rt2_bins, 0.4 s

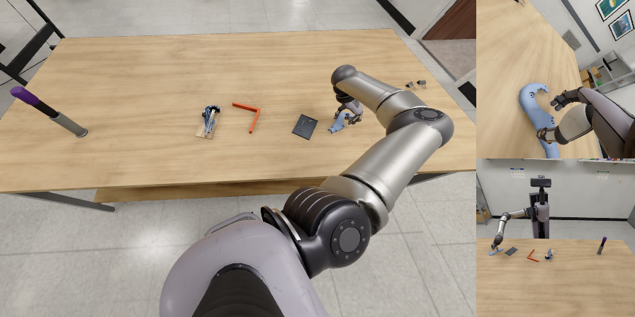R 330 -609 34, -1 -1 -100, -75 -66 2, 44, tips 12 11 105, 20 67 106, 5 68 105, -8 34 55. Base. Head -24 64. Camera 107 -28 561, 40 -18 -90, -41 -91 0

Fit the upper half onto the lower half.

0 130 128 121 129 128 128 115 128 128 128 128 128 128 128 128 128 128 128 128 128 128 128 128 128
